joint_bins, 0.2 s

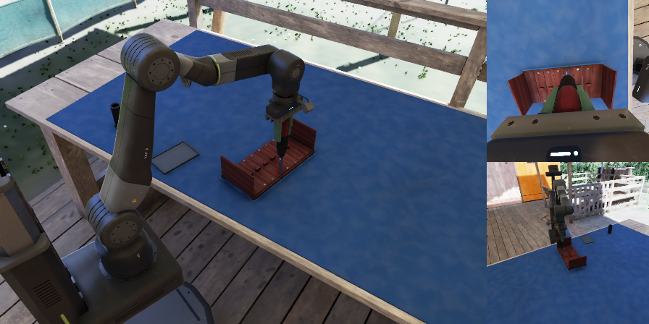R joints 0 31 68 1 80 82, 588 -65 183, 0 0 -100, -99 -13 0, 34. Torso joints 303. Base. Camera -75 -755 958, 44 59 -68, 79 -61 -2

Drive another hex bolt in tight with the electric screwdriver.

128 128 128 128 127 128 0 128 128 128 128
